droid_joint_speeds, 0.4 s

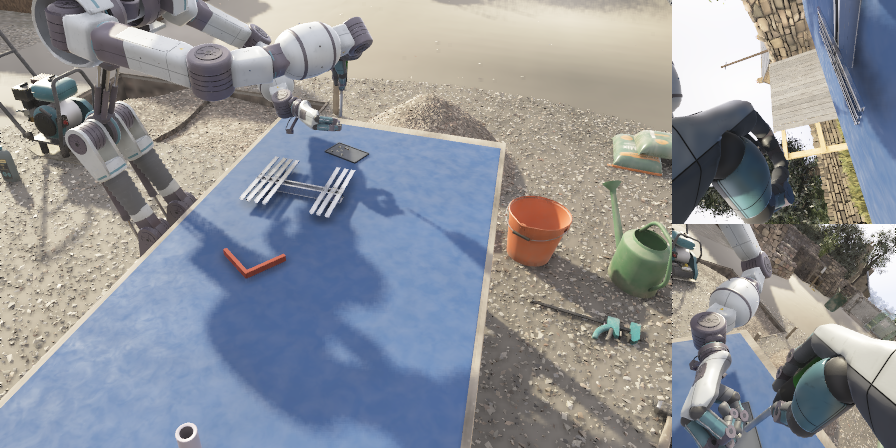R joints 104 12 -80 66 122 -73 -71, 743 183 325, -3 18 -98, -46 87 18, 15, tips 22 43 152, 34 74 154, 9 82 154. L joints 54 54 -67 112 -55 -37 39, 749 189 163, 95 26 -18, -30 91 -28, 0, tips 24 -50 133, 28 -65 135, 9 -55 81. Torso joints 497. Base. Camera 1220 -1434 968, -23 77 -59, 95 30 2

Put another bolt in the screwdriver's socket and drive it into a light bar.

[-0.01, -0.01, 0.00, -0.01, -0.01, 0.00, -0.01, 1.00, 0.000, 0.000, 0.000, 0.000, 0.000, 0.000, 0.000, 0.000, 0.000, -0.01, 0.00, 0.01, -0.01, -0.04, 0.01, 0.03, 1.00, -0.002, 0.004, 0.003, -0.002, -0.003, 0.003, 0.000, -0.001, 0.005, 0.000, 0.000, 0.000, 0.000]
